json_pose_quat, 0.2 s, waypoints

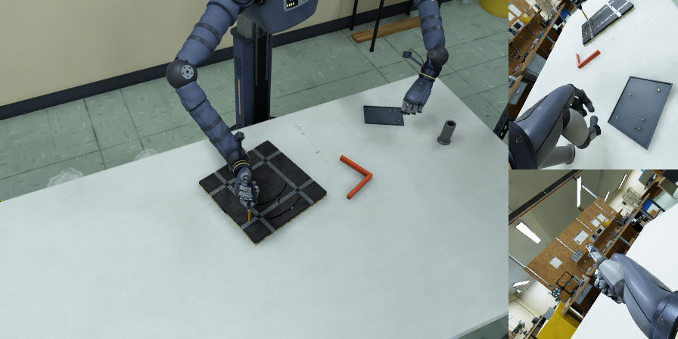R 593 -535 209, 97 22 13, 20 -96 18, 0, tips 65 96 80, 22 34 63, 5 30 59, -12 27 53, -28 40 71. L 556 186 73, 0 0 -100, -22 97 0, 0, tips 18 -36 107, 19 -59 108, 7 -43 74, -9 -40 66, -21 -39 59. Base. Camera 1246 -1119 1369, -49 41 -77, 64 77 0
{"right": {"position": [0.593, -0.535, 0.209], "rotation": [0.017, -0.647, -0.133, -0.750], "gripper": 0.000, "thumb": [0.065, 0.096, 0.080], "index": [0.022, 0.034, 0.063], "middle": [0.005, 0.030, 0.059], "ring": [-0.012, 0.027, 0.053], "little": [-0.028, 0.040, 0.071]}, "left": {"position": [0.556, 0.186, 0.073], "rotation": [0.001, -0.113, 0.994, 0.000], "gripper": 0.000, "thumb": [0.018, -0.036, 0.107], "index": [0.019, -0.059, 0.108], "middle": [0.007, -0.043, 0.074], "ring": [-0.009, -0.040, 0.066], "little": [-0.021, -0.039, 0.059]}, "base": [0.000, 0.000, 0.000]}

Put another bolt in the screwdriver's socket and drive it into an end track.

{"right": {"position": [0.593, -0.535, 0.208], "rotation": [0.017, -0.649, -0.134, -0.749], "thumb": [0.064, 0.096, 0.080], "index": [0.021, 0.034, 0.062], "middle": [0.005, 0.032, 0.059], "ring": [-0.011, 0.028, 0.051], "little": [-0.028, 0.040, 0.069]}, "left": {"gripper": 0.001, "thumb": [0.018, -0.035, 0.107], "index": [0.018, -0.059, 0.108], "middle": [0.007, -0.043, 0.075], "ring": [-0.010, -0.040, 0.066], "little": [-0.021, -0.039, 0.060]}}
